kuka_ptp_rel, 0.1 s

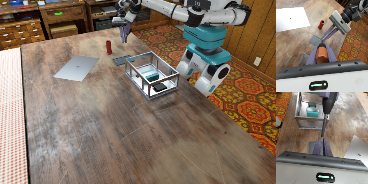R joints 78 61 -83 84 -58 61 -70, 549 -236 919, 19 65 -73, 98 -17 10, 10. L joints 95 -3 -77 49 -75 78 2, 551 -146 1040, -1 -52 -85, -77 -54 34, 34. Torso joints 340. Base. Camera 1041 936 1522, -35 -68 -65, -89 46 0

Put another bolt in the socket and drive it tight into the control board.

R: GRIP(9.8)
L: GRIP(23.8)
